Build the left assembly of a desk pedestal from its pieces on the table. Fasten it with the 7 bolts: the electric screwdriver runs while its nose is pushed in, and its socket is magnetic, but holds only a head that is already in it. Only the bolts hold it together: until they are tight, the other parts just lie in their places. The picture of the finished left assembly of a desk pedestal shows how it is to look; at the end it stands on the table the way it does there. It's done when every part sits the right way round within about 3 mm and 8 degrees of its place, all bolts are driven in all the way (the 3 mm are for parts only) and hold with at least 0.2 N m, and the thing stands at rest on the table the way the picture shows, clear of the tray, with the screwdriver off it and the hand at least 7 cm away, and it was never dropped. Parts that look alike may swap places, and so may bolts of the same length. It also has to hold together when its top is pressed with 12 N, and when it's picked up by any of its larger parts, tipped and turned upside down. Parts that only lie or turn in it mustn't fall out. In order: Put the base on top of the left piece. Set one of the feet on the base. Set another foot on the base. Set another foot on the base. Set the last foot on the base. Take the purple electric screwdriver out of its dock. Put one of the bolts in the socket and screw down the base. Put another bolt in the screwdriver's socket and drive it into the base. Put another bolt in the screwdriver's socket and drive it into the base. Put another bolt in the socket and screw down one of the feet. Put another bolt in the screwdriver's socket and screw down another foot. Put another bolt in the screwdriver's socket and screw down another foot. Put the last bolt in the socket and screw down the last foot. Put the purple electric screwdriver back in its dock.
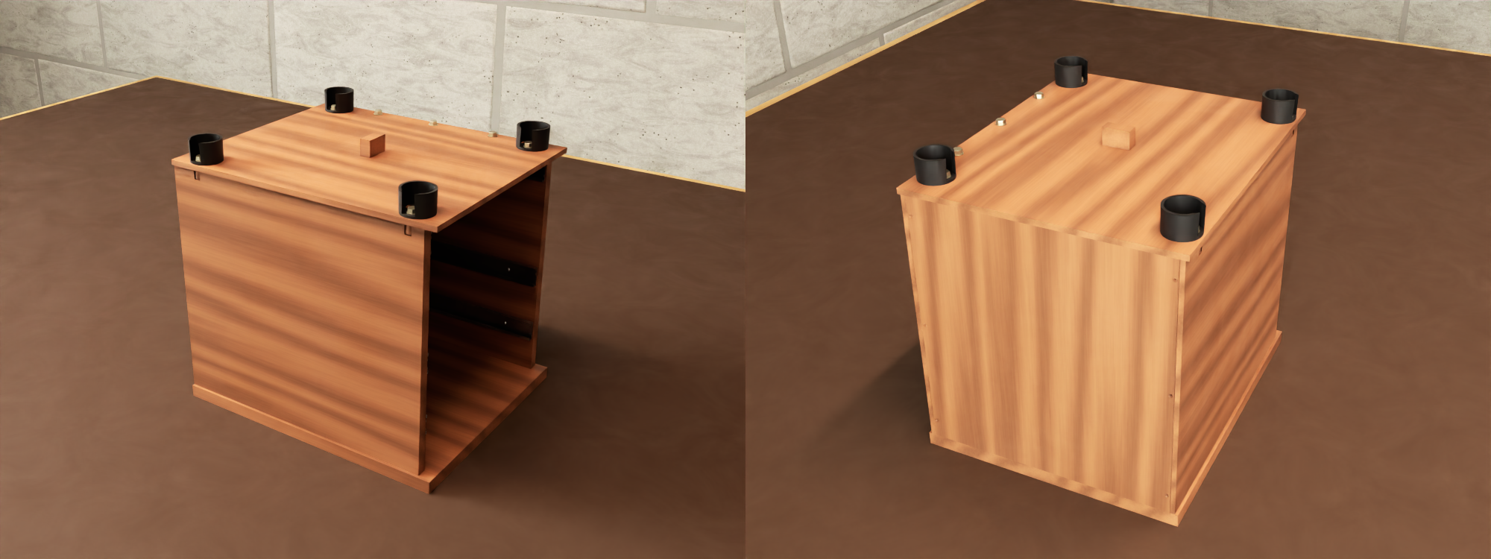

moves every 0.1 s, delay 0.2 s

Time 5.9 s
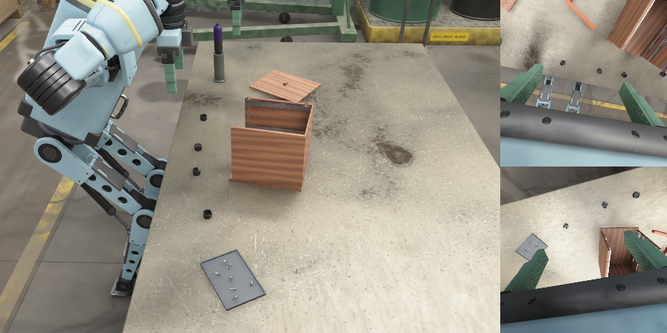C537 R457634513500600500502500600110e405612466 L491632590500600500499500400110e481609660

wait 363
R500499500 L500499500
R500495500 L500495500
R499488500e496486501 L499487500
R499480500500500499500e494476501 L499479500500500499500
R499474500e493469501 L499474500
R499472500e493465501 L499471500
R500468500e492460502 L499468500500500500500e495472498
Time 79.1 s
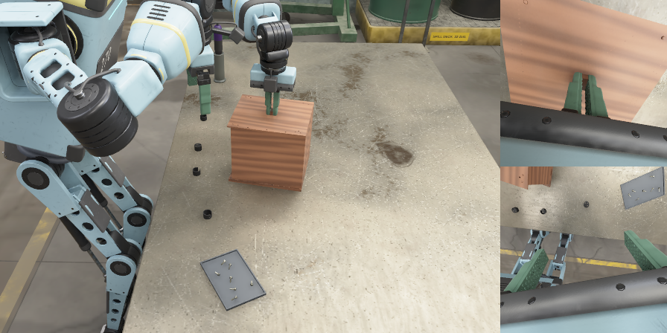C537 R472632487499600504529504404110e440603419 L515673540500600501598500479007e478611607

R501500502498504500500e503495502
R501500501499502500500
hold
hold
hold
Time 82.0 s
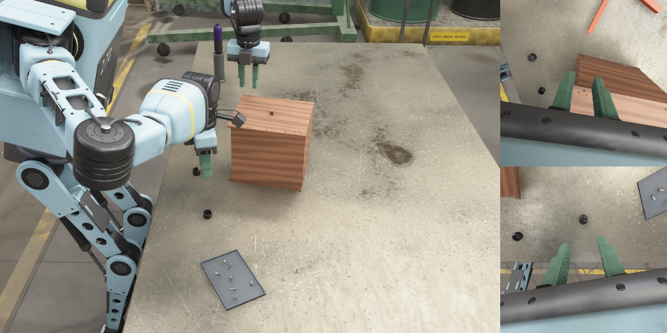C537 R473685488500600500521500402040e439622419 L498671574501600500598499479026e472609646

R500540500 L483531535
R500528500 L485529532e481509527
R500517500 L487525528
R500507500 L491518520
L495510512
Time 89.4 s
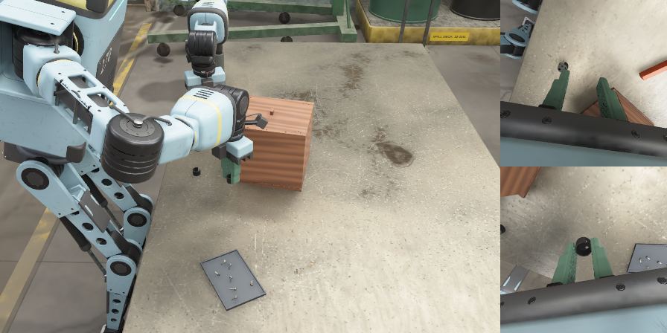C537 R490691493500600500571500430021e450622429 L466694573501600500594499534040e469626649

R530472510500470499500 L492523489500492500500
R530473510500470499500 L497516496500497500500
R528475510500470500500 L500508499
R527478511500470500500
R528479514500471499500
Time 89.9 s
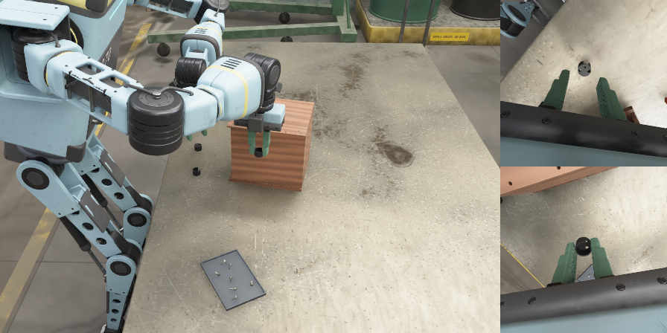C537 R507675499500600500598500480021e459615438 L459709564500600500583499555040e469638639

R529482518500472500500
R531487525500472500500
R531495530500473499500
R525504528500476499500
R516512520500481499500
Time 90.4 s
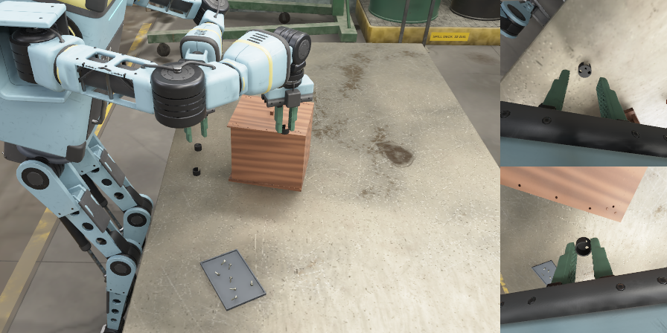C537 R523665508499600500594501535021e469610453 L459709564500600500583500555040e469638639

R508516510500489499500
R503514503
R501508500
hold
hold
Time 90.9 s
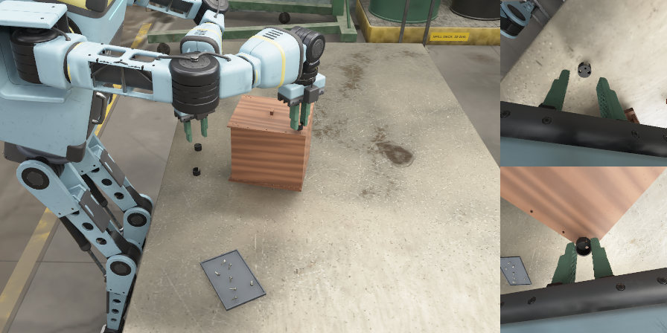C537 R531670518500600500580500560021e473612466 L459709564500600500583500555040e469638639

hold
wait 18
R499501500500499500500
R499503500
R500504500
hold
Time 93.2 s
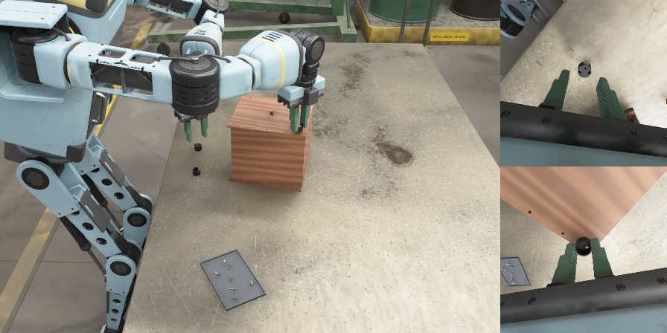C537 R531671518500600500580500560021e473613466 L460709564500600500583500555040e469638639

R500501500
R500501500
R500502500
R499502500
R500501499
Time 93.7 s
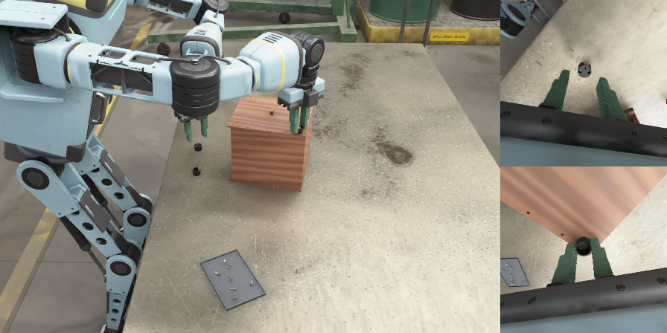C537 R531672518500600500580500560021e473613466 L459709564500600500583500555040e469638639

R501501499
R501502500
hold
R500502501
hold
R500501501
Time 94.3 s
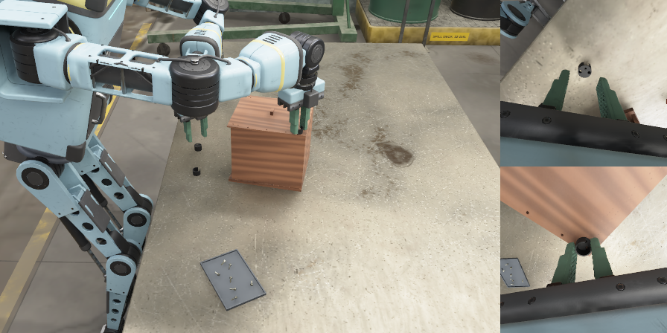C537 R531672517500600500580500560021e473614466 L459709564500600500583500555040e469638639

hold
R500501500
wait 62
L500501500
L500505500
L501509501
L501514501
L501517501
L500514500
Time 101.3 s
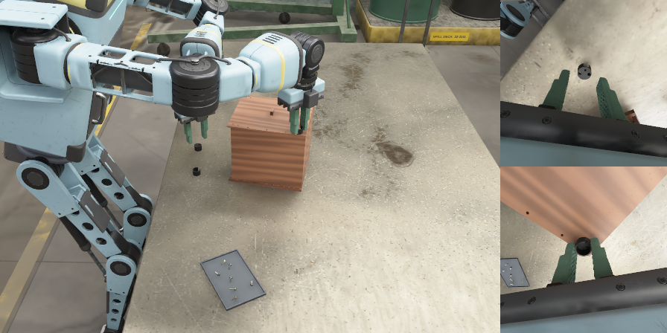C537 R531672517500600500580500560021e473614466 L459711564500600500583500555040e468639639

L500509500
L499505500
hold
hold
L501500500500500500460
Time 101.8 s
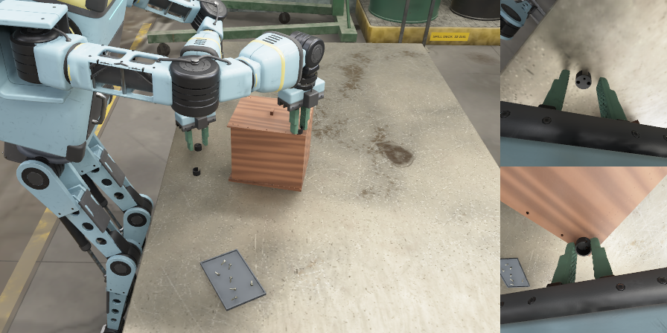C537 R531672517500600500580500560021e473614466 L460718564500600500583500555040e467643638

hold
hold
L500500500
hold
hold
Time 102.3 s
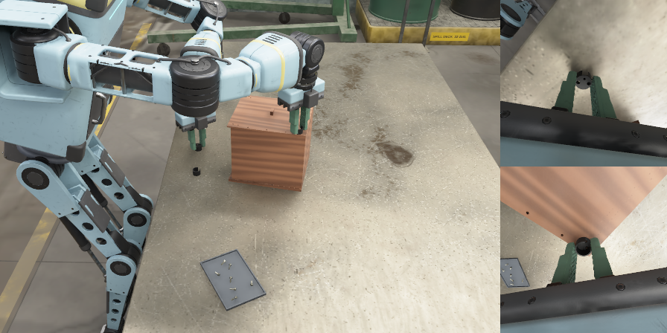C537 R531672517500600500580500560021e473614466 L460718564500600500583500555022e467643638

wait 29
R500501500500500500517
L500495500
L500488500
R500494500 L503477499498500500500
R500487500 L506466498494500500500e505481512
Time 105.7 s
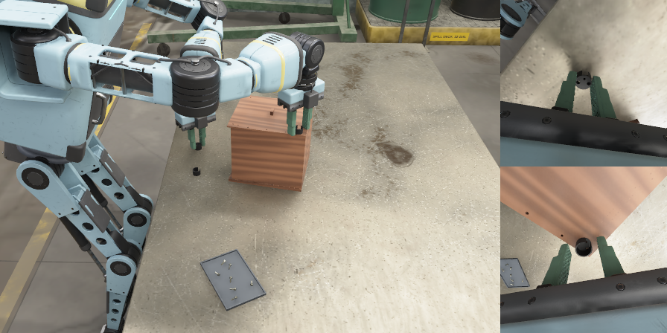C537 R531673517500600500580500560038e473614466 L460716564501600500583499555021e467642638

R495479503507502500500 L510462495487499501500
R488474506516506501500 L514465493479497502500
R482474508523509501503 L517466491473496502500
R477481511528510502500 L518466491470497502500
R474485512530510503500 L519465491470497502500
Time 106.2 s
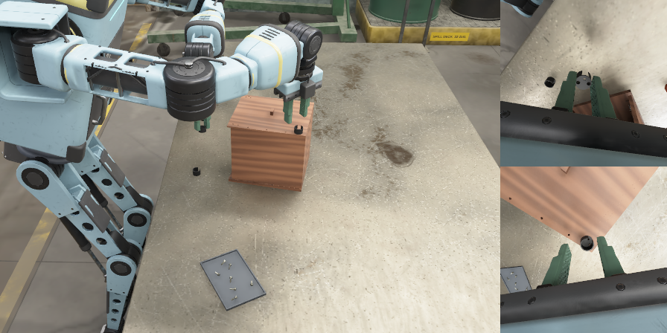C537 R527662519500599516583491555038e471612460 L465698562500597476582514556021e466634649

R473486512531510504495 L520463491469497502500e475496533
R472487511532510506500 L521462491469497503500
R471488511532509507500 L521461492469497504500
R470490512532507508500 L520461492469498504500
R469491513532506509500 L521460492469498504500
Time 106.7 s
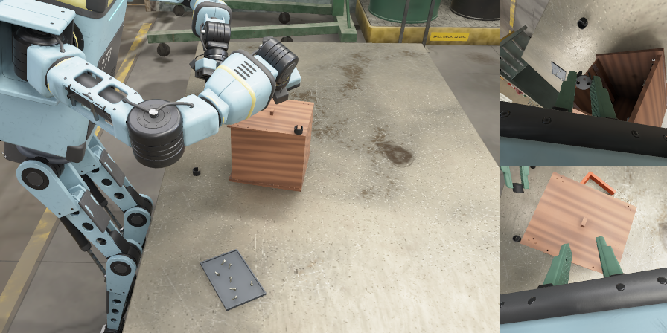C537 R513654525502575566593474527036e458623438 L476678557499568427578547542021e453632669

R469493514532506509500 L521462493469498504500
R470493516532505510500 L520463493469498504500
R474493520531503510500 L519465492472499504500
R480493525529502510500 L518467491478499503500
R487496525522501507500 L513477489486500502500
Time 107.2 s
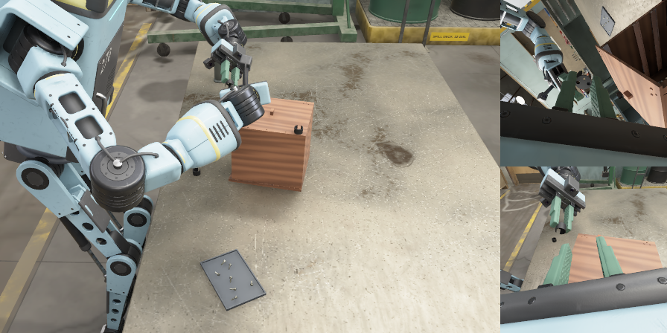C537 R496649533502526597598483503036e440640427 L487657554499518402573568512021e444645671

R495498520511500503500 L506489487494500501500
R499500512504500501500 L501496490498500501500
R500501505
hold
hold
